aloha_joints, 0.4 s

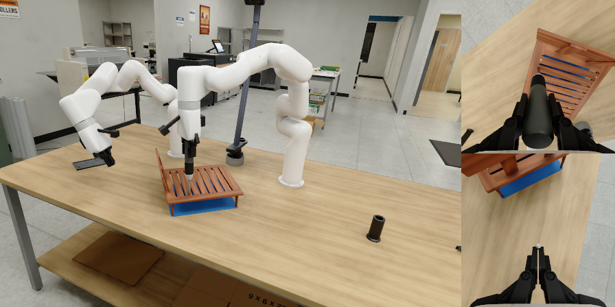R joints 110 -51 -103 105 -21 68 -92, 566 -315 159, -13 49 -86, 97 25 0, 2. L joints 30 14 3 94 -1 73 4, 520 34 267, 1 0 -100, -50 -87 -1, 32. Camera 1315 540 646, -85 -37 -38, -42 91 5
[0.523, 0.237, 0.059, 1.633, -0.023, 1.267, 0.065, 0.36, 1.924, -0.886, -1.803, 1.834, -0.367, 1.194, -1.612, 0.02]

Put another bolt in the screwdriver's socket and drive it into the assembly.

[0.522, 0.242, 0.059, 1.641, -0.021, 1.255, 0.062, 0.00, 1.924, -0.886, -1.803, 1.834, -0.368, 1.195, -1.612, 0.00]
